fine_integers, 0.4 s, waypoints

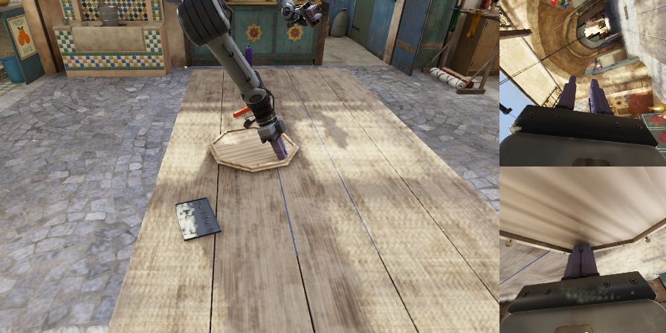R 352 -320 29, 44 -8 -89, 26 96 4, 6. L 426 166 411, 20 -96 21, 61 -4 -79, 27. Base. Camera 389 -1292 595, -13 83 -54, 99 16 1
35249,-32047,2927,3697,26525,-279,605,42588,16599,41059,3548,16189,-18699,2653,0,0,0

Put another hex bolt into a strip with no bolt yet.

35250,-32046,2828,3695,26532,-295,2105,42580,16582,41056,3542,16181,-18702,2653,8,-8,-3
